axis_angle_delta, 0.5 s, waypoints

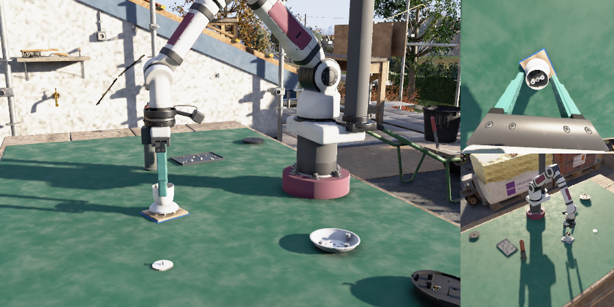R 404 34 64, 0 0 -100, 24 97 0, 58. Camera 615 1044 391, -33 -91 -24, -94 34 -1

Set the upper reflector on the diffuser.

position: -1.9 2.3 4.9; rotation: 0.00 -0.12 0.99 1.9; gripper: 2.8
